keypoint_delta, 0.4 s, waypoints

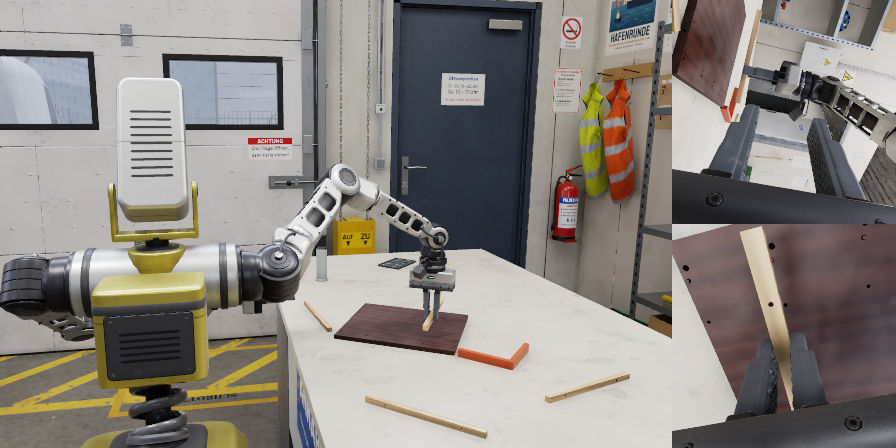R 248 477 1337, 0 100 0, -94 0 35, 11. L -117 401 1327, 98 1 22, 1 -100 1, 40. Base. Camera 1301, 0 17 98, 100 0 0

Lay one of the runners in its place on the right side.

R499531518490500504512500496 L500500500
